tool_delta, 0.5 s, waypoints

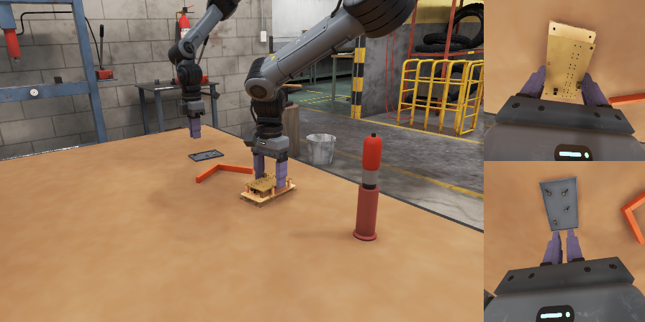R -181 308 1179, 0 100 0, 54 0 -84, 14. L 61 356 849, -1 100 0, -68 0 73, 67. Base. Camera 400, -1 33 94, 100 4 0

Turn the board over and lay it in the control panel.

R500500500 L502502501500500500490 B500500500
